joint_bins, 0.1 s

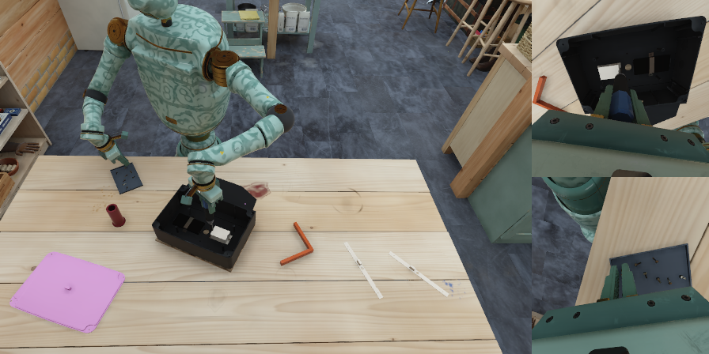R joints 39 23 -50 101 108 -134 -46, 368 -95 41, -29 16 -95, 48 88 0, 7. L joints 90 71 -88 100 118 -103 46, 463 413 187, 0 0 -100, -26 -97 0, 27. Torso joints 320. Base. Camera 946 849 1083, -59 -28 -76, -48 88 4

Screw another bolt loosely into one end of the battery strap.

127 127 128 127 127 128 127 20 128 128 128 128 128 128 128 1 128 128 128 128
